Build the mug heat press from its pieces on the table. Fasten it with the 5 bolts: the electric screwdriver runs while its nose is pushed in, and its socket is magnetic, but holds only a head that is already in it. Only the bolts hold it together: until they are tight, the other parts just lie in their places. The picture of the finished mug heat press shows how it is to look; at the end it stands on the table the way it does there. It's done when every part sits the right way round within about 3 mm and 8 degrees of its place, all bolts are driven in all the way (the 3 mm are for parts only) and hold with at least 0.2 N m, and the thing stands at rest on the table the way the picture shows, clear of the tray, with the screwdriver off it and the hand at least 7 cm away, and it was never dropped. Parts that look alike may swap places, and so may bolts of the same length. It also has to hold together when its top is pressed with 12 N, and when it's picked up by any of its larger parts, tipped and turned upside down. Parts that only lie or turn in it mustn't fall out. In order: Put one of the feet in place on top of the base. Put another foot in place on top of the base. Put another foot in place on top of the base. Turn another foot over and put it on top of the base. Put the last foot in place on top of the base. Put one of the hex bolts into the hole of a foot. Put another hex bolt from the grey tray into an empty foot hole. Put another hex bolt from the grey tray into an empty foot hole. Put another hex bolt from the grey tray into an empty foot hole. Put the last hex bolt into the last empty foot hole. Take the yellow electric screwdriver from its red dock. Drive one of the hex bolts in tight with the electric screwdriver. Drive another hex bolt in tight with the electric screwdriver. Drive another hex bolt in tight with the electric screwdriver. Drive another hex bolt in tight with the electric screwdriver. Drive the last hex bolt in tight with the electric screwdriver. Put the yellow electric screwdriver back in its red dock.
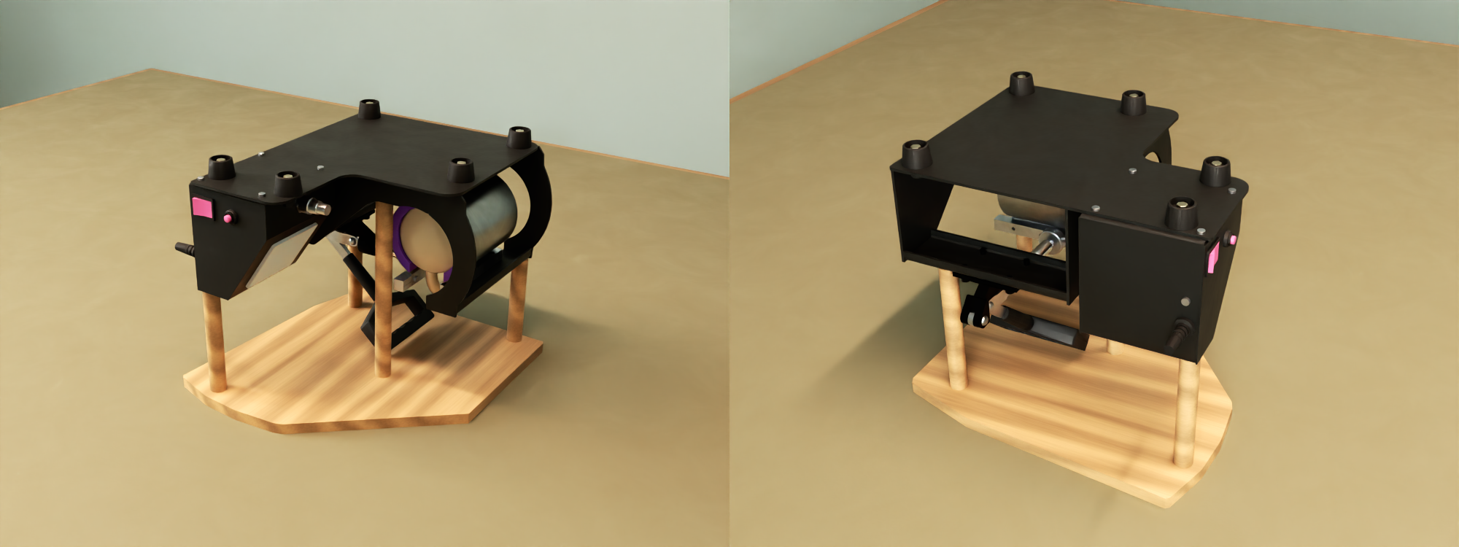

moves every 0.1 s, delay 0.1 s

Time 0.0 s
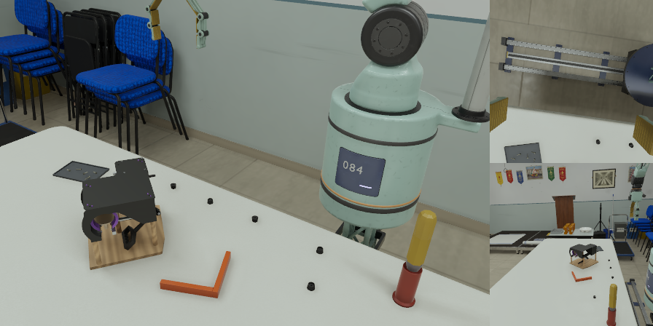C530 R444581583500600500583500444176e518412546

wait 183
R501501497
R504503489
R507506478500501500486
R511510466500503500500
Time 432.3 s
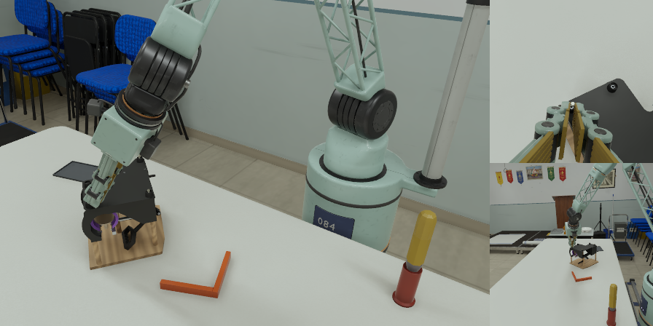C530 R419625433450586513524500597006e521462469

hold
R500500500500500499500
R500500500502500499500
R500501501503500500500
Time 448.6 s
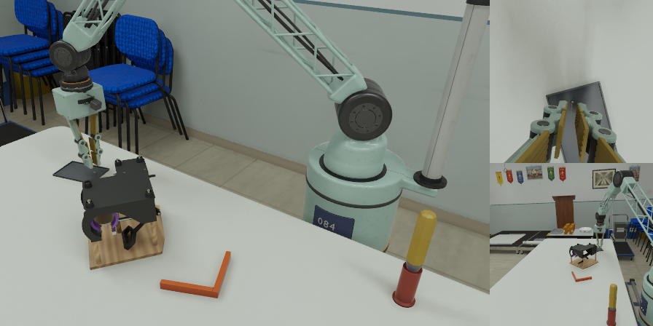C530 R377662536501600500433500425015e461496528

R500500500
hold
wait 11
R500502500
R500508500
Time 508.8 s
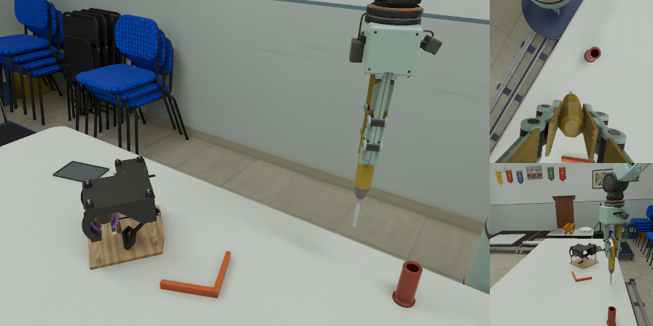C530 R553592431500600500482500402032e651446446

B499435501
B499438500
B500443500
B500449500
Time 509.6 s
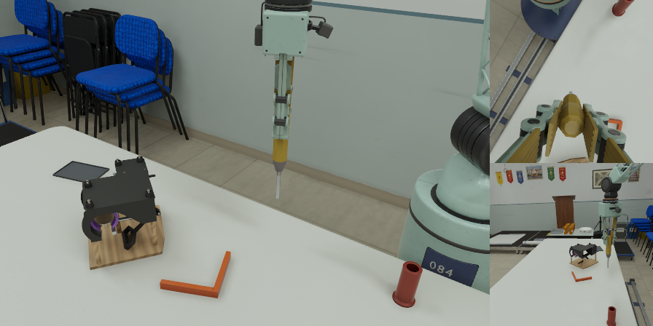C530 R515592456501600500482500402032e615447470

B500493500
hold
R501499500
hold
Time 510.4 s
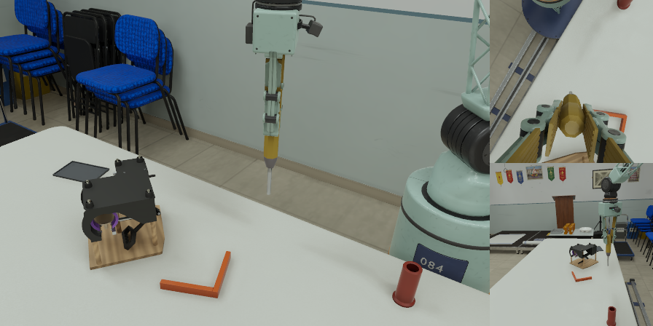C530 R513592458500600501482501402032e614446471

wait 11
R500497500
R498489501
R493481502
R481473506
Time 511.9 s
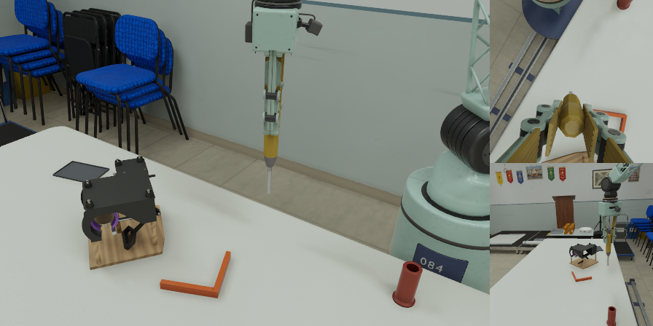C530 R513589458500600501482501402032e615446471

R470470509
R462470512
R458472513
R456474514
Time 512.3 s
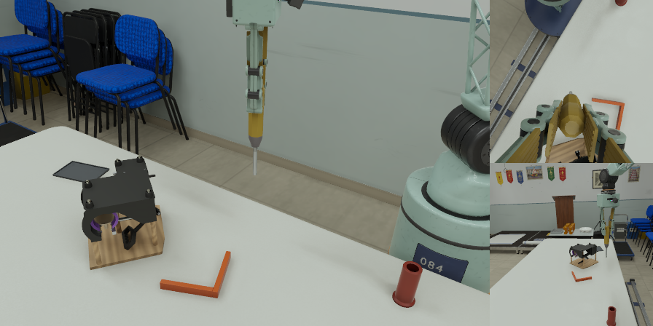C530 R499577462501600500482500402032e606448471

R456477514
R455480514
R453483515
R451487515
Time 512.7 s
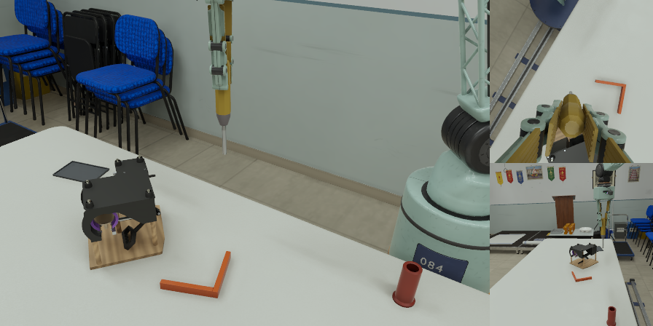C530 R481567468501600500482501402032e591452473

R451491516
R452496516
R452500515
R451504515
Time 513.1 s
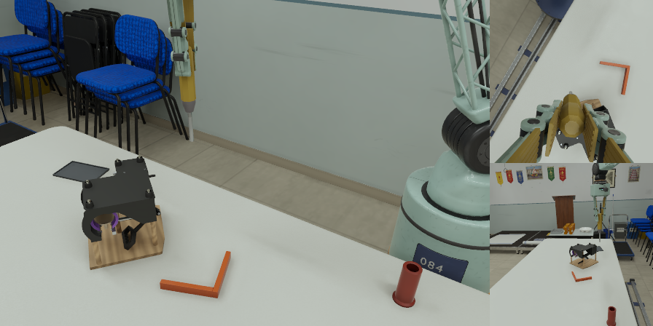C530 R460564475502600500482501402032e572459475

R451507516
R452509516
R452511516
R452512516
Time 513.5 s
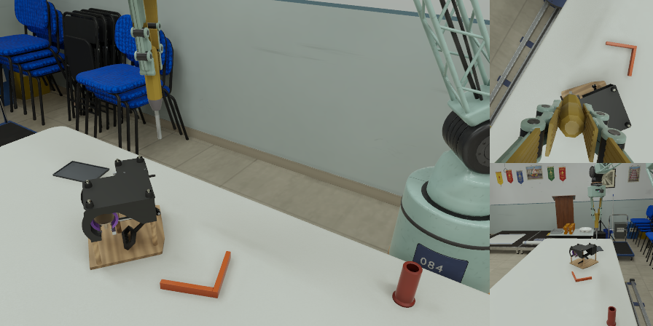C530 R439567481502600500482501402032e553471478

R454513515
R458514513
R465514510
R475512507
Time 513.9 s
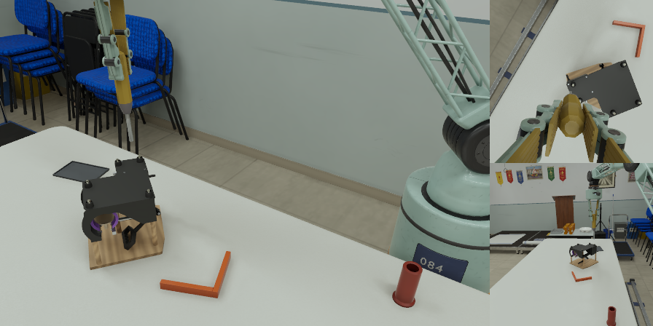C530 R420573487502600501482501402032e535484481

R486510505
R494505502
hold
hold
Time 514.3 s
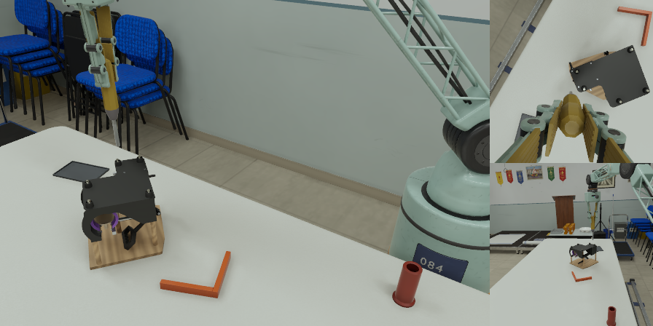C530 R415577489500600501482501402032e533486481

R501498500
hold
hold
hold
hold
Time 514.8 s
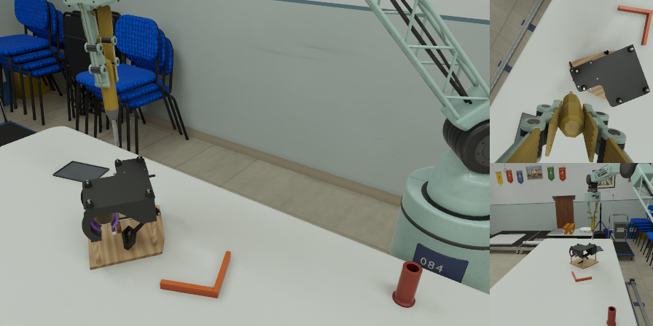C530 R415577489500600501482501402032e533486481

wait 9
R500499498
R500500496499500500500
R501500494
R501500494
R501499494
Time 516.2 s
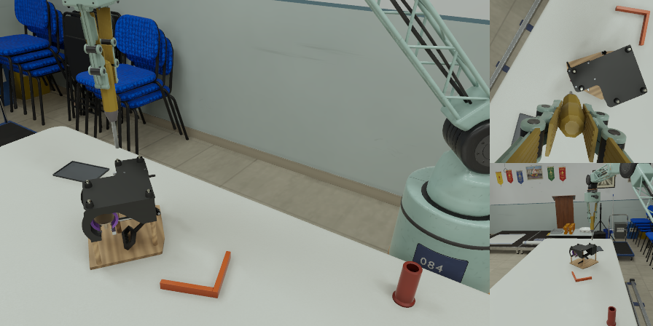C530 R415577487500600500482500402032e533486481

R501500495
R502500495
R502500494
R502499494
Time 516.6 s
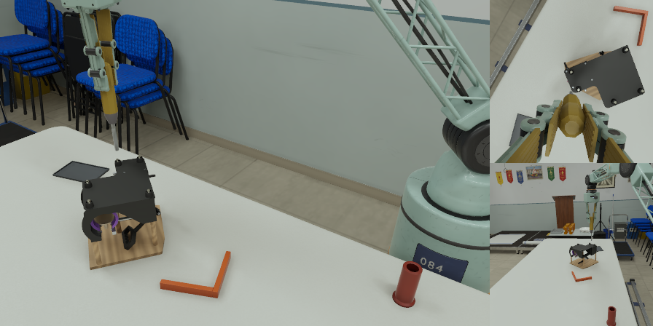C530 R416578485500600500482500402032e534485479

R501499494
R501500495
R501500495
R502500495
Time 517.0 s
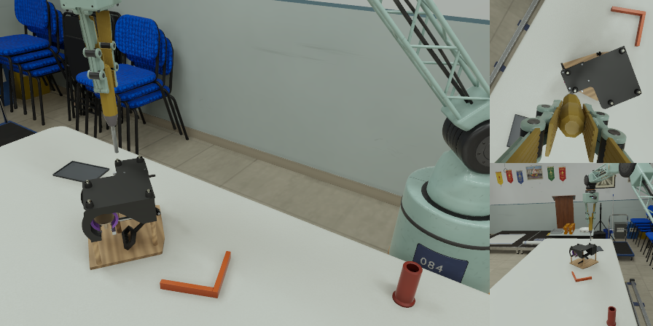C530 R416578482500600500482500402032e534485478

R501500495
R501501495
R501502495
R501503497
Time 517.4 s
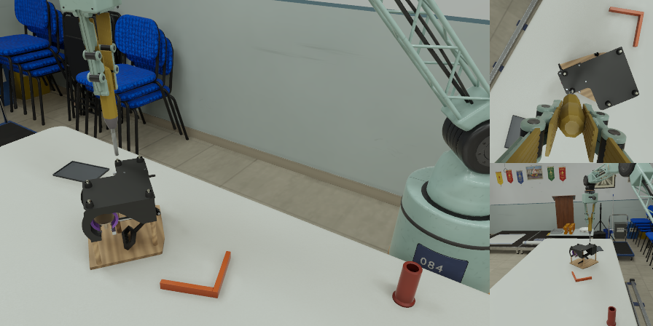C530 R417579480500600500482500402032e534484477

R500503498
R500504499
R501503500
R501503500
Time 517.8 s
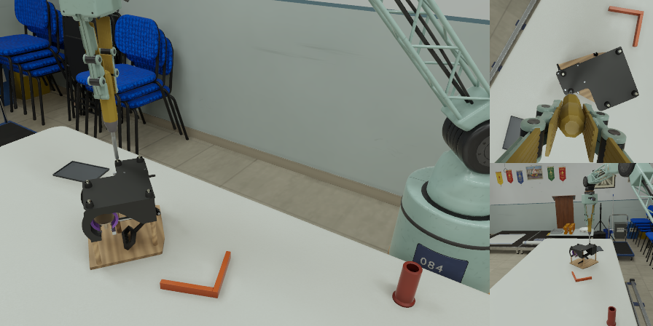C530 R417581480500600500482500402032e534484477

R501503500
R500505500
R500506500
R500506500
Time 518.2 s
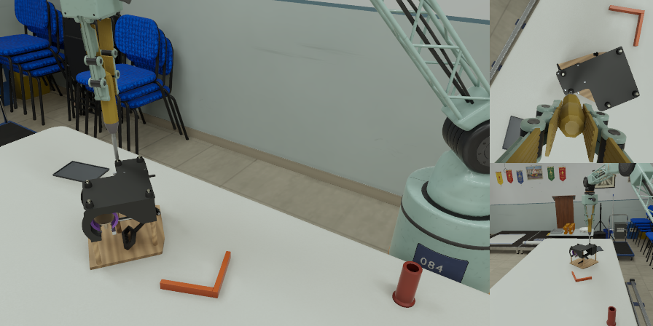C530 R417582480499600500482500402032e535484477

R500505500
R500505500
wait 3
R500506499
hold
hold
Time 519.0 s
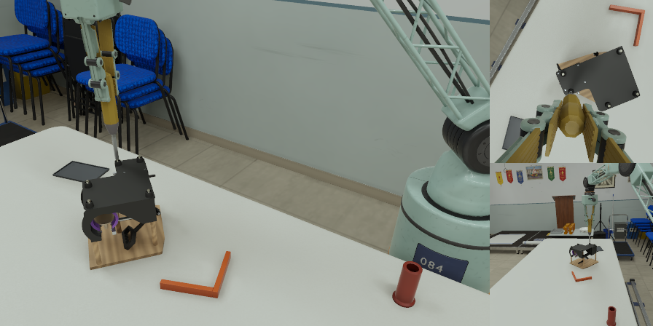C530 R417582479499600500482500402032e535484477

R499506500
hold
hold
hold
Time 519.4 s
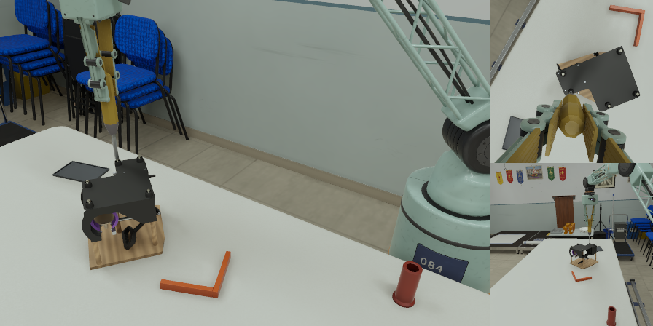C530 R417582479499600500482500402032e534484477

hold
hold
R500507500
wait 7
R500508500
hold
hold
hold
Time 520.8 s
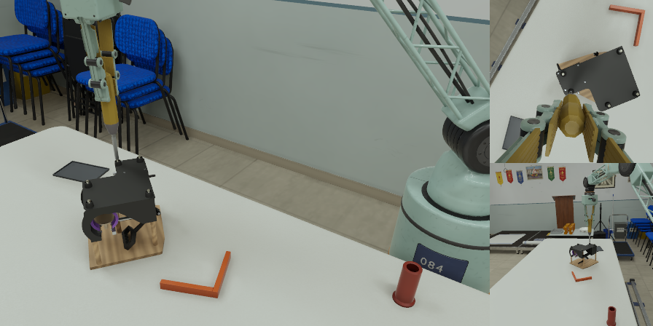C530 R417582480499600500482500402032e535484477

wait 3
R500509499
hold
hold
R499509500
hold
